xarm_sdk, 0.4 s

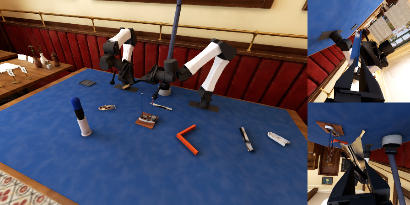R 206 -158 152, -6 89 -45, -94 -20 -28, 31. L 200 -92 179, -17 -97 -15, 56 -22 80, 15. Camera 900 226 560, -77 -26 -58, -35 94 4
right.set_servo_cartesian([206.0, -157.7, 151.8, -148.6, 57.8, -50.5])
right.set_gripper_position(357)
left.set_servo_cartesian([200.3, -92.1, 178.9, 100.5, 36.0, -3.9])
left.set_gripper_position(170)

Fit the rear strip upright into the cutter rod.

right.set_servo_cartesian([206.2, -157.7, 151.9, -148.6, 57.8, -50.5])
right.set_gripper_position(320)
left.set_servo_cartesian([199.2, -91.7, 177.9, 100.5, 36.1, -4.2])
left.set_gripper_position(0)
